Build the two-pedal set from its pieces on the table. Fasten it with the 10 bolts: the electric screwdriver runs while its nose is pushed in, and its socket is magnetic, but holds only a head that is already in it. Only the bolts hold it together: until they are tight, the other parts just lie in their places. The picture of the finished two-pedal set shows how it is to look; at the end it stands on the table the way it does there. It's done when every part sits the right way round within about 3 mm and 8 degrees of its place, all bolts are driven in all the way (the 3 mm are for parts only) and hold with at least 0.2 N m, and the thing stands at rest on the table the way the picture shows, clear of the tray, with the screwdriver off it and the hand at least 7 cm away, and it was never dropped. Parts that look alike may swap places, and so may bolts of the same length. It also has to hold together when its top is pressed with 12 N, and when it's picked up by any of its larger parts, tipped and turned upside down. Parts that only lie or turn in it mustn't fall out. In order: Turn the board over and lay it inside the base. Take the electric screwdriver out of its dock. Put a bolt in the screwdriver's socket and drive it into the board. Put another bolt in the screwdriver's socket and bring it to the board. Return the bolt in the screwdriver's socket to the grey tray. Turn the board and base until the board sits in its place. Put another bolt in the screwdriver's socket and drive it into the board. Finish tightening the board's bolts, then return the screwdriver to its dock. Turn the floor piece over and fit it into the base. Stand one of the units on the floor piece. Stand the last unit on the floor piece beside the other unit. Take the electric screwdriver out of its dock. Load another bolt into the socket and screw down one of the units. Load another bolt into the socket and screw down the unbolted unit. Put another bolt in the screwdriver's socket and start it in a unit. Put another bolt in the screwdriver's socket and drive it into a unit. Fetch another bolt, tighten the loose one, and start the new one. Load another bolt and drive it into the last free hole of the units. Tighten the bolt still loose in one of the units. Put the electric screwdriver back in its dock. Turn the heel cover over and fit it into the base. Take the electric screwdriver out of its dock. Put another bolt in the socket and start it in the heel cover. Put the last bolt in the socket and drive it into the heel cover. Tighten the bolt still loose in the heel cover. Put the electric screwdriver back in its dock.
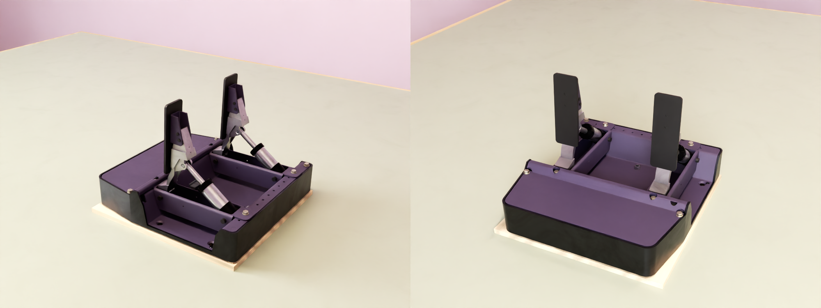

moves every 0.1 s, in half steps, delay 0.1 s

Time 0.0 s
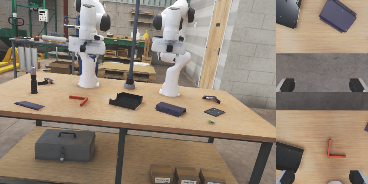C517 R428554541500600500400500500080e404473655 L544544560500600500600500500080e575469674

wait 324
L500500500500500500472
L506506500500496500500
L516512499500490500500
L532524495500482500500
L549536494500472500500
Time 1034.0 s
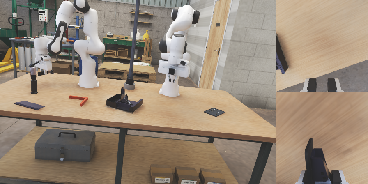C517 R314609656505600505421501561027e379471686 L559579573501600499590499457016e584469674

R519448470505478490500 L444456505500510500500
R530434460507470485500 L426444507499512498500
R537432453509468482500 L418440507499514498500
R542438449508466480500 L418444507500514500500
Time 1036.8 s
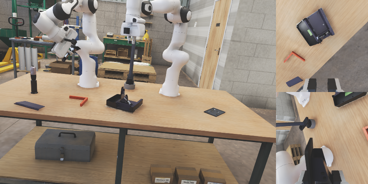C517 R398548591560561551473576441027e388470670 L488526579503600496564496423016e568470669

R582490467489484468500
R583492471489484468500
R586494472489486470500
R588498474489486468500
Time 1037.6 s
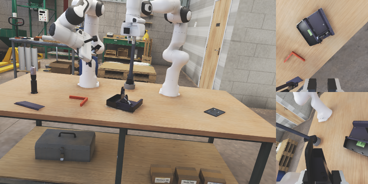C517 R435545579570540560524566429027e403474653 L488526579503600496564495423016e568470669

R587510489488492466500
R586510491488492466500
R584510492486494467500
R585512496486494467500 L500500500
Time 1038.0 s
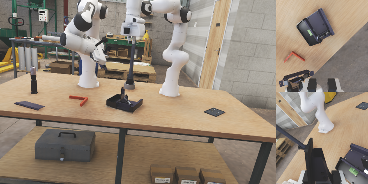C517 R452547577573528562542553426027e411478647 L488526579503600496564495423016e568470669

R586514498486496467500
R585518500486496467500
R585522502486496467500
R582524505487498469500e538524481
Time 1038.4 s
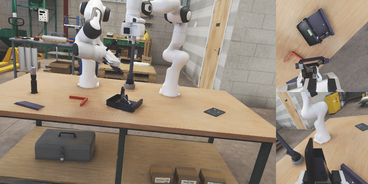C517 R470550576575516564557532424027e417482642 L488526579503600496564495423016e568470669

R576522505489500470500
R561518506491500475500
R542514505494500483500
R525508504497502491500
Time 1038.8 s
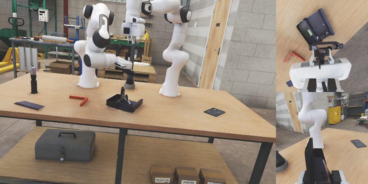C517 R488555578576503565564509424027e425487637 L488526579503600496564495423016e568470669

R509504501497502497500
hold
hold
hold
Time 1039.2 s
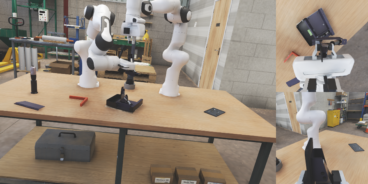C517 R492556578577501564564505423027e426488637 L488526579503600496564496423016e568470669

hold
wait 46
L500506500
L499512498
L499526498
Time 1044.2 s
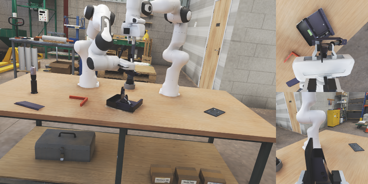C517 R491556578577502564564505423027e426488637 L488527579503600496564496423016e568470669

L502538499
L504548501500498500500
L504548499
L501544497
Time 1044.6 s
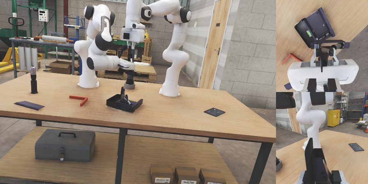C517 R491556578577502564564505423027e426488637 L488535579503600497565496424016e567470669

L499538498
L499528498
L502522499
L502514499
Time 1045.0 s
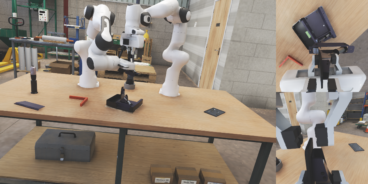C517 R491556578577502564564505423027e426488637 L488543578503600497565496424016e566471668

L502508499
L500504500
hold
hold
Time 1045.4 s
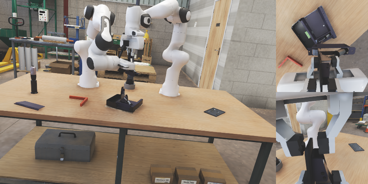C517 R491556578577502564564505423027e426488637 L488545578503600496565496424016e566471668

L500498500501500502484
hold
hold
hold
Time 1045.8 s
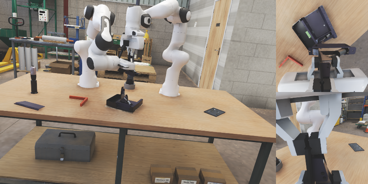C517 R491556578577502564564505424027e426488637 L488544578502600497565496424004e566471668

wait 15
R500500500500500500515
hold
hold
hold
hold
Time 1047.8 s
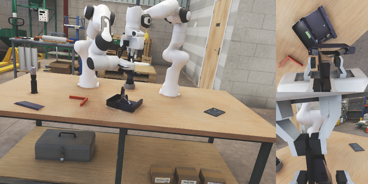C517 R491556578576502564564505424042e426488637 L488545578502600497565496424003e566471668

hold
hold
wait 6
R497500499
R492500496
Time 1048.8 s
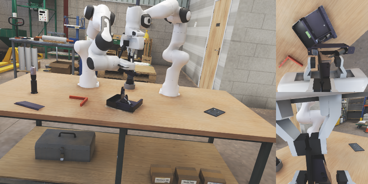C517 R491556578577502564564505424042e426488637 L488545578502600497565496424003e566471668

R486500490
R477500483
R465500472
R457500466
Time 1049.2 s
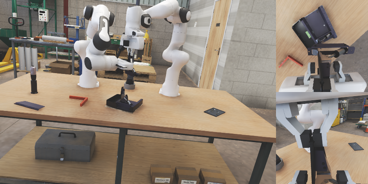C517 R488556575576502564564505424042e425489636 L488545578502600497565496424003e566471668

R458500464
R464498468
R472500476
R485500486
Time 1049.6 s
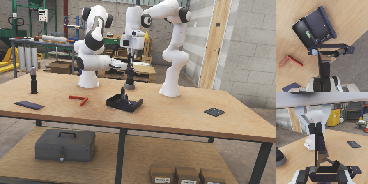C517 R479556568577502564564505423042e423492631 L488545578502600497565496424003e566471668

hold
hold
hold
R500500500 L500500500
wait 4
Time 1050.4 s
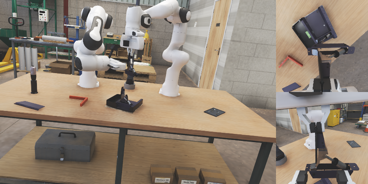C517 R478556567577502564564505424042e423492630 L488545578502600497565496424003e566471668

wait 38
R496502499501500502500 L501504502499498498500
R490504501502500506500 L500512506499494498500
R480508503503502514500 L501528515500490500500
R471510502503502520500e500488513 L502546525500484500500
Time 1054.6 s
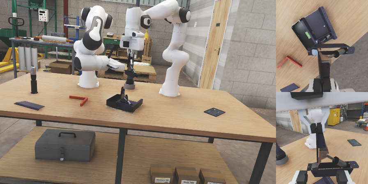C517 R477557567577503564564508424042e422492630 L488547579503600497567496426003e566471668

R463512502504502528500 L504564535499478498500
R457514504505502532500 L504576543499474498500
R455516503506504534500 L506584547499474498500
R453520504506506536500 L508586546499472498500
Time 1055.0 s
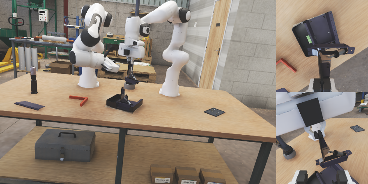C517 R469559568576515563560521423042e421489633 L489559586504600497577495437003e566471669

R453518504506506536500 L506586542499472498500
R453520504506506534500 L503584539500474500500
R453520504504508535500 L504578535500478500500
R455518503504510535500 L504568528499480498500
